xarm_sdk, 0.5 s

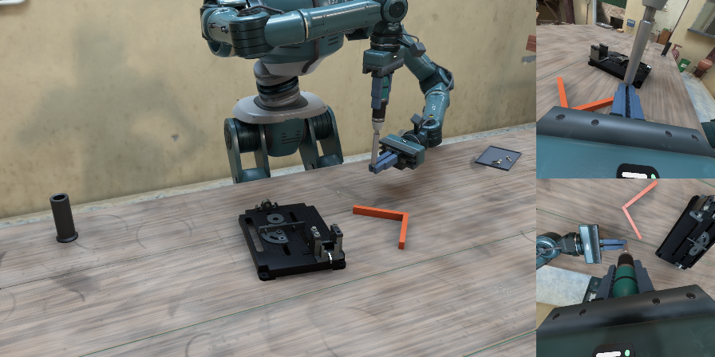R 411 38 274, 1 0 -100, 50 -87 1, 30. L 410 46 103, 25 -95 -19, -97 -26 0, 4. Base. Camera 1364 -634 655, -82 34 -45, 38 92 0
right.set_servo_cartesian([411.4, 38.5, 274.4, 179.6, -0.5, 30.0])
right.set_gripper_position(231)
left.set_servo_cartesian([409.7, 45.9, 102.9, 178.5, -79.0, -73.5])
left.set_gripper_position(28)
base.move(0.0, 0.0, 0.0)

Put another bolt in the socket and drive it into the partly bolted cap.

right.set_servo_cartesian([411.4, 37.7, 273.1, 179.6, -0.3, 30.0])
right.set_gripper_position(0)
left.set_servo_cartesian([410.2, 45.6, 106.3, 179.7, -80.0, -74.6])
left.set_gripper_position(0)
base.move(0.0, -0.2, 0.0)
